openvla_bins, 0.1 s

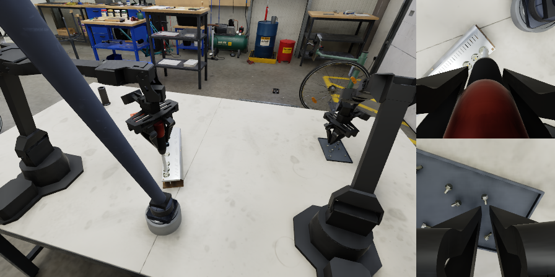R 521 13 890, 3 79 61, -20 -59 78, 8. L -140 10 619, 3 80 60, -61 49 -63, 34. Camera 571, 1 -80 -60

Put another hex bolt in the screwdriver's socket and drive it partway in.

128 128 128 129 128 127 31 128 128 128 128 128 128 91
